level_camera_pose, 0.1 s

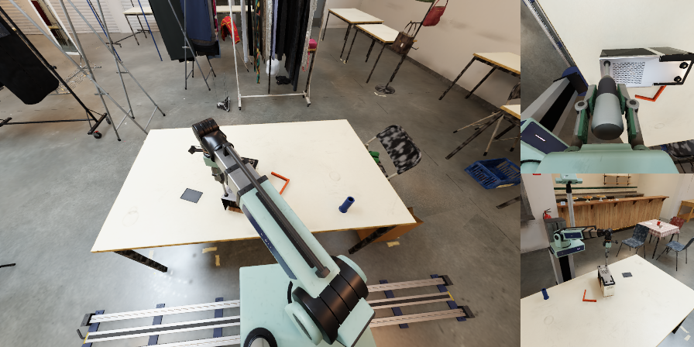R -176 590 469, 2 100 -1, 25 1 97, 34. Base. Camera 1678, 0 78 63, 100 0 0
R456648367502600499525501597034 B500500500

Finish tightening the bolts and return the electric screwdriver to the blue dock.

R456649367502600499525501597000
